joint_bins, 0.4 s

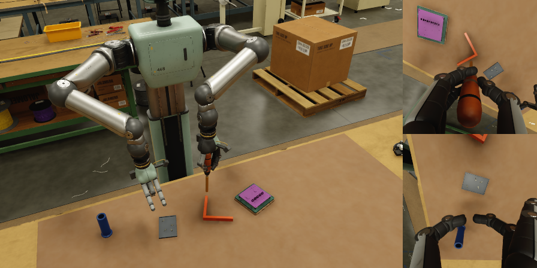R joints 93 44 -112 100 -67 1 139, 521 -238 219, 0 6 -100, 99 10 0, 10, tips 0 -15 129, 23 100 131, 0 13 131, -23 100 131. L joints 101 9 -111 87 -69 11 -70, 543 6 291, 2 -3 -100, 53 -85 3, 22, tips 0 22 145, 23 4 141, 0 -18 146, -23 -11 147. Torso joints 873. Base. Camera 1501 -323 1190, -77 25 -59, 34 94 -5

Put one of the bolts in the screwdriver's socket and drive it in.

87 109 125 82 171 119 107 0 128 130 126 128 123 132 128 125 126 128 123 133 125 127 126 127 130 125 128 15 128 128 128 128 128 128 128 128 128 128 128 128 136 128 128 128
